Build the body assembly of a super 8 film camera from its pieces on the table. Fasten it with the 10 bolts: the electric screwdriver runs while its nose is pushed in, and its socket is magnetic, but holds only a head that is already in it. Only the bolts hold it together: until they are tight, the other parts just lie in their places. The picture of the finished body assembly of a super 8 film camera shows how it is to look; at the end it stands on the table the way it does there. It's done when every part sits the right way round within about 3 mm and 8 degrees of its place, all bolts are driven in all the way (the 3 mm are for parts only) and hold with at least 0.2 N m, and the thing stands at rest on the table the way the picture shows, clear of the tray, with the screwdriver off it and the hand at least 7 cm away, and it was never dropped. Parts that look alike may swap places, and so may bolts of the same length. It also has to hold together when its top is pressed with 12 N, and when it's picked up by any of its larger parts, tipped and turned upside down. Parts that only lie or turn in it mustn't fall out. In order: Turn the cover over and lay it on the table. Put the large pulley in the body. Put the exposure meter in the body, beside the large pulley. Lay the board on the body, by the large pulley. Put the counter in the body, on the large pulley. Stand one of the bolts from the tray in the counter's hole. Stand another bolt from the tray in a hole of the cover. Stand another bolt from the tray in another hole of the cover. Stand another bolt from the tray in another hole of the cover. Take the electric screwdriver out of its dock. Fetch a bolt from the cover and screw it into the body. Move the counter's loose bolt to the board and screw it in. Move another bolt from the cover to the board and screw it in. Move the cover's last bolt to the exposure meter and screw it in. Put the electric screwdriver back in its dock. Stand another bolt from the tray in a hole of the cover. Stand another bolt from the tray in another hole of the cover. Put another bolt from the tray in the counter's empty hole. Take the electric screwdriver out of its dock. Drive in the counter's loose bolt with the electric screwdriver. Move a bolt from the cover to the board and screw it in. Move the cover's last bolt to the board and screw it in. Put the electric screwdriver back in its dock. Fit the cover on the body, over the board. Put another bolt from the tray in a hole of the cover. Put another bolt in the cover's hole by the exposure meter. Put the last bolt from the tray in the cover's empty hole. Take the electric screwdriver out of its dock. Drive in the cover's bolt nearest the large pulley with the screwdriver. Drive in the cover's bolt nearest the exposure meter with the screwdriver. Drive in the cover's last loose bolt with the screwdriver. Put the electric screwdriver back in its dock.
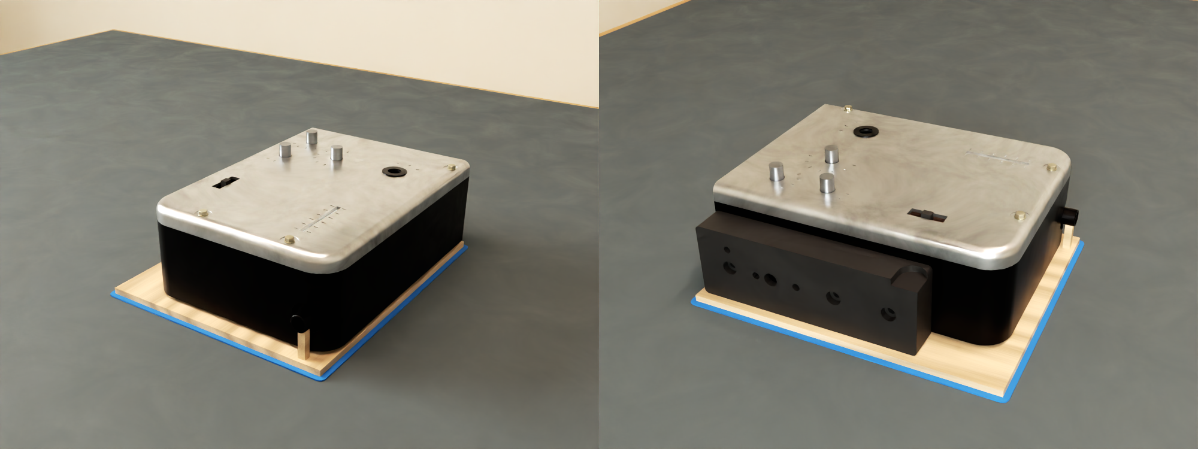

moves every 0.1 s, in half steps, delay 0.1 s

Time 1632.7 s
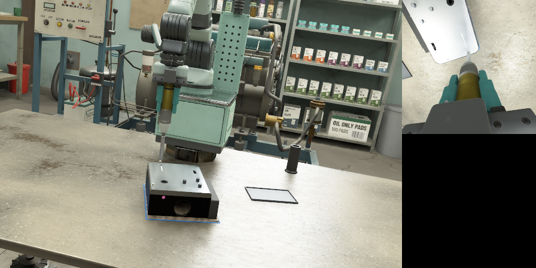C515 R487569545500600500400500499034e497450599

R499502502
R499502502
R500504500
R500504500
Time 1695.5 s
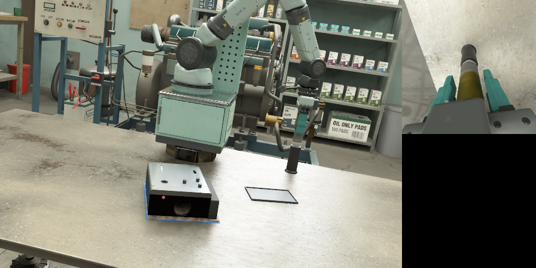C515 R605585624499600500485500401049e558463614

R501434498
R499422497
R498422499
R497428501
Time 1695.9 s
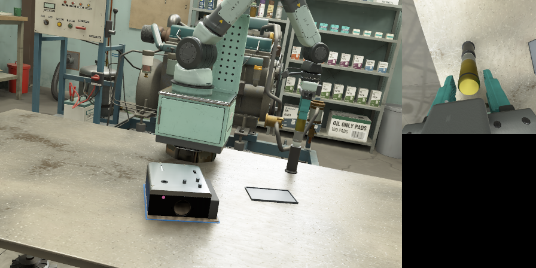C515 R605569624499600500485500401049e547455615

R499444502500500500500
R502462501
R502480501
hold
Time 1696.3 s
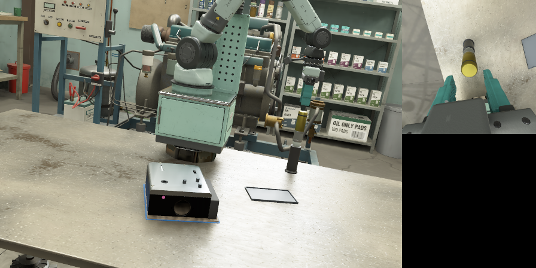C515 R605562624499600500485500401049e542452617

hold
hold
hold
hold
